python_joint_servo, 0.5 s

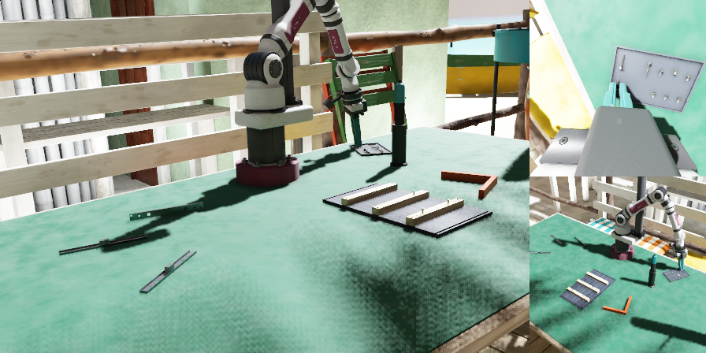R joints -101 42 110 -3 16 32, -80 425 19, -5 22 -98, 90 -42 -14, 6. Camera 1165 -850 396, -78 56 -26, 60 80 -5
arm.servo_j([-1.759, 0.741, 1.927, -0.047, 0.284, 0.554])
arm.gripper.move(0.006)

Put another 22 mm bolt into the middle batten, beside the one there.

arm.servo_j([-1.793, 0.696, 1.834, -0.095, 0.448, 0.590])
arm.gripper.move(0.000)
